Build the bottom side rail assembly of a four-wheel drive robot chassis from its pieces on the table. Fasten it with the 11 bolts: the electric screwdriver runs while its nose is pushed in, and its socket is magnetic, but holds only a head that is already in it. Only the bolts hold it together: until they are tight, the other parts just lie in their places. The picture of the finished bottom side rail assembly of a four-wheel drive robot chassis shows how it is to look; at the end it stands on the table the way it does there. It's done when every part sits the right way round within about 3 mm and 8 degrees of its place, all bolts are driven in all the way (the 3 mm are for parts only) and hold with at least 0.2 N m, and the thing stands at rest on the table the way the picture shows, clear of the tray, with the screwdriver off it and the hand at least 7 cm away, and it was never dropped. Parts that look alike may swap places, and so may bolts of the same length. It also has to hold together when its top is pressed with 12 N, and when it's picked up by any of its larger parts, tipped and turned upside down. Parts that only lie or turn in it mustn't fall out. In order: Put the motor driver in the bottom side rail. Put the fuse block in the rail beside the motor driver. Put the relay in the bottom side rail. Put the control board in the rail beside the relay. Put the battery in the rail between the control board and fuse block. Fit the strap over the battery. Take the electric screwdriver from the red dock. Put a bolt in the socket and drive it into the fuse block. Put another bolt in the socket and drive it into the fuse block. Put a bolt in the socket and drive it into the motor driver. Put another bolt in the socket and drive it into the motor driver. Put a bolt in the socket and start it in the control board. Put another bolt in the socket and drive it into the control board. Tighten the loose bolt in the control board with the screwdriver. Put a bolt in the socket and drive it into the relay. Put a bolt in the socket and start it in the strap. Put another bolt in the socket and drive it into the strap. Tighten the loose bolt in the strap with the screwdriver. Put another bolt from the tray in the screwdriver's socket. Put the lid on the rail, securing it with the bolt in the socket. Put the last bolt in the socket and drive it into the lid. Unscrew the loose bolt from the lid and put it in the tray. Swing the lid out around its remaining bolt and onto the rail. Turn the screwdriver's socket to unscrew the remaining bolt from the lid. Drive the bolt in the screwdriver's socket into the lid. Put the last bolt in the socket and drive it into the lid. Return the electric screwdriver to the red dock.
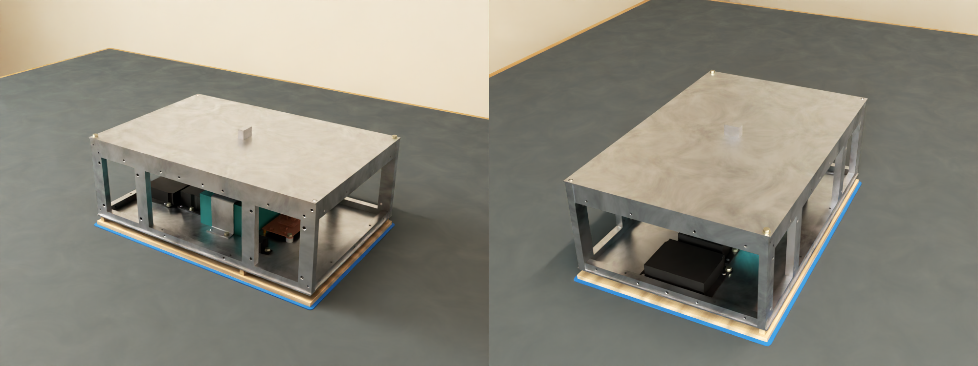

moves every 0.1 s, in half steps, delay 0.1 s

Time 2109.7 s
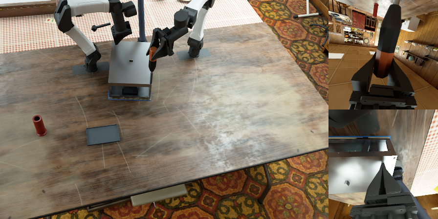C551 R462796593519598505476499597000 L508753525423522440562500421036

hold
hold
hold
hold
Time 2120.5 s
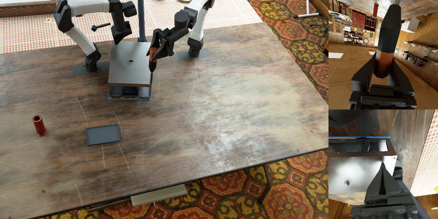C551 R462796593519598505476499597000 L508753524423522440562502421036

hold
hold
hold
hold
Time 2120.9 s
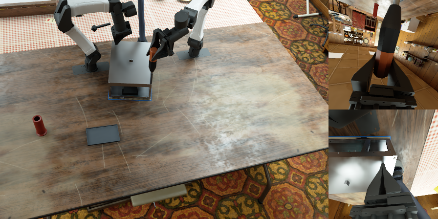C551 R462796593519598505476499597000 L508753524423522440562502421036

hold
hold
hold
hold
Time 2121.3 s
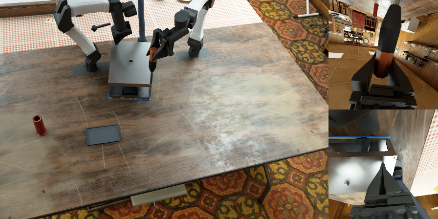C551 R462796593519598505476499597000 L508753524423522440562502421036

hold
hold
hold
hold
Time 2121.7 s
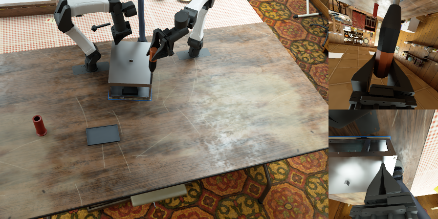C551 R462796593519598505476499597000 L508753524423522440562502421036

hold
hold
hold
hold
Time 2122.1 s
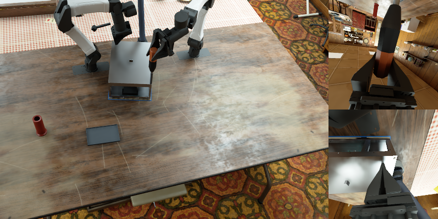C551 R462796593519598505476499597000 L508753524423522440562502421036

hold
hold
hold
hold
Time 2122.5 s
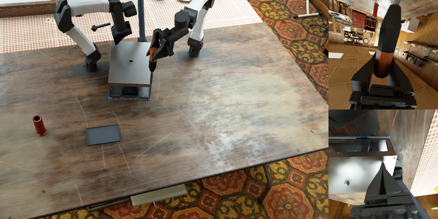C551 R462796593519598505476499597000 L508753524423522440562502421036

hold
hold
hold
hold
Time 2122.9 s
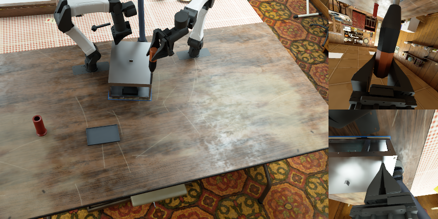C551 R462796593519598505476499597000 L508753524423522440562502421036

hold
hold
hold
hold
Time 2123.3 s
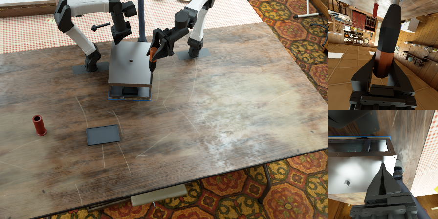C551 R462796593519598505476499597000 L508753524423522440562502421036

hold
hold
hold
hold
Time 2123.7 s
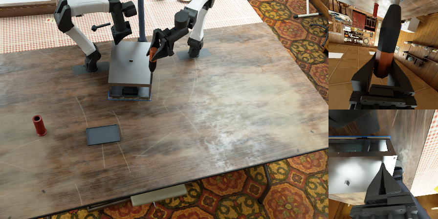C551 R462796593519598505476499597000 L508753524423522440562502421036

hold
hold
hold
hold
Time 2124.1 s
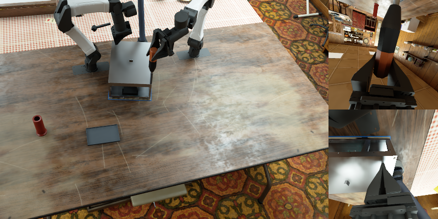C551 R462796593519598505476499597000 L508753524423522440562502421036

hold
hold
hold
hold
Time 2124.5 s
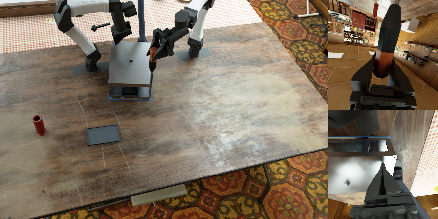C551 R462796593519598505476499597000 L508753524423522440562502421036

hold
hold
hold
hold
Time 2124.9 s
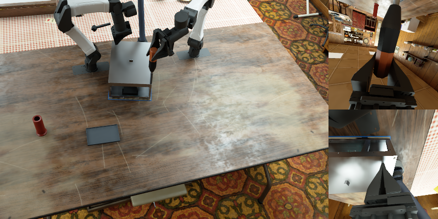C551 R462796593519598505476499597000 L508753524423522440562502421036

hold
hold
hold
hold
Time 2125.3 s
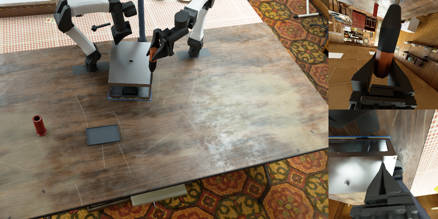C551 R462796593519598505476499597000 L508753524423522440562502421036

hold
hold
hold
hold
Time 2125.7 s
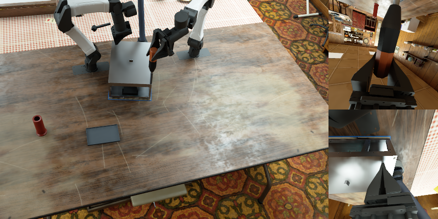C551 R462796593519598505476499597000 L508753524423522440562502421036

hold
hold
hold
hold
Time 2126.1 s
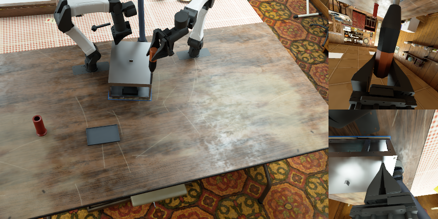C551 R462796593519598505476499597000 L508753524423522440562502421036

hold
hold
hold
hold
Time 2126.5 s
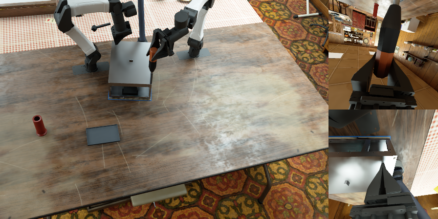C551 R462796593519598505476499597000 L508753524423522440562502421036

hold
hold
hold
hold
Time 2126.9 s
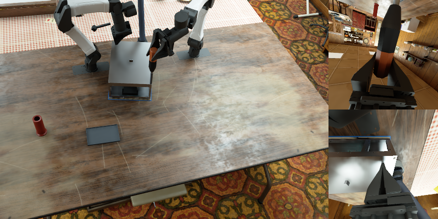C551 R462796593519598505476499597000 L508753524423522440562502421036

hold
hold
hold
hold
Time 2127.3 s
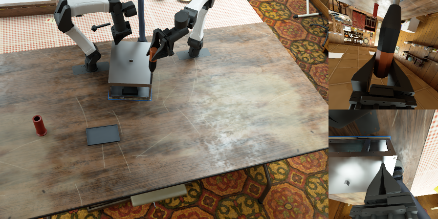C551 R462796593519598505476499597000 L508753524423522440562502421036

hold
hold
hold
hold
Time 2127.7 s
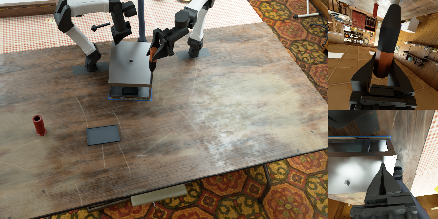C551 R462796593519598505476499597000 L508753524423522440562502421036

hold
hold
hold
hold
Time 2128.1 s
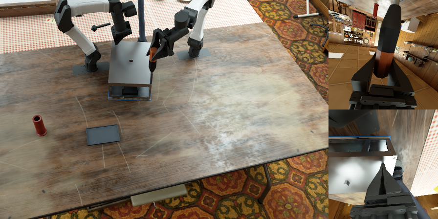C551 R462796593519598505476499597000 L508753524423522440562502421036

hold
hold
hold
hold
